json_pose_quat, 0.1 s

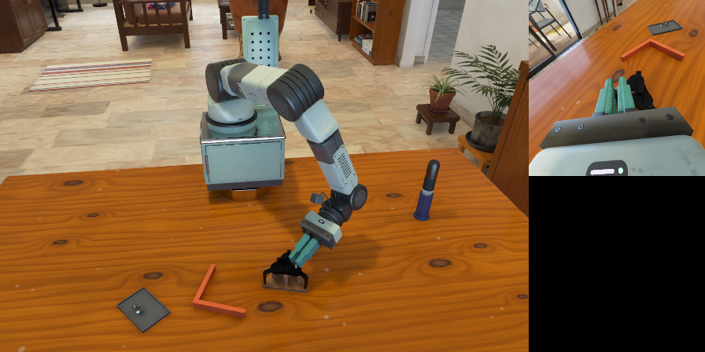R 462 105 84, 58 -71 -41, -77 -64 0, 11. Camera 1198 -45 817, -83 8 -55, 10 99 -1
{"arm": {"position": [0.462, 0.105, 0.084], "rotation": [0.233, 0.758, -0.358, 0.493], "gripper": 0.011}}

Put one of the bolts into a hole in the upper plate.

{"arm": {"position": [0.462, 0.105, 0.082], "gripper": 0.000}}
